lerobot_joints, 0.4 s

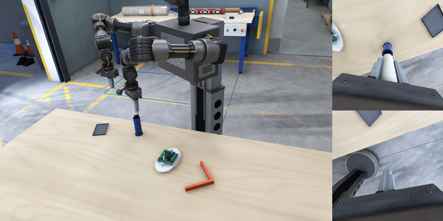R joints 109 52 -117 132 -73 1 -42, 398 -330 182, 0 0 -100, 49 -87 0, 0. L joints 105 -2 -110 111 -65 7 21, 410 5 176, 0 0 -100, 0 -100 0, 30. Torso joints 741. Base. Camera 894 1098 865, -45 -72 -52, -82 56 -7
{"right_j1.pos": 108.6, "right_j2.pos": 51.8, "right_j3.pos": -117.1, "right_j4.pos": 131.6, "right_j5.pos": -73.1, "right_j6.pos": 0.6, "right_j7.pos": -42.5, "right_grip.pos": 0, "left_j1.pos": 105.0, "left_j2.pos": -1.6, "left_j3.pos": -110.5, "left_j4.pos": 110.8, "left_j5.pos": -65.2, "left_j6.pos": 6.8, "left_j7.pos": 21.0, "left_grip.pos": 28, "t1.pos": 740.7, "forward.pos": 0.0, "left.pos": 0.0, "turn_left.pos": 0.0}

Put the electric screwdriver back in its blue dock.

{"right_j1.pos": 108.6, "right_j2.pos": 51.8, "right_j3.pos": -117.1, "right_j4.pos": 131.7, "right_j5.pos": -73.1, "right_j6.pos": 0.6, "right_j7.pos": -42.5, "right_grip.pos": 0, "left_j1.pos": 103.8, "left_j2.pos": -1.9, "left_j3.pos": -111.7, "left_j4.pos": 110.3, "left_j5.pos": -64.5, "left_j6.pos": 5.4, "left_j7.pos": 20.7, "left_grip.pos": 18, "t1.pos": 740.8, "forward.pos": 0.0, "left.pos": 0.0, "turn_left.pos": 0.0}
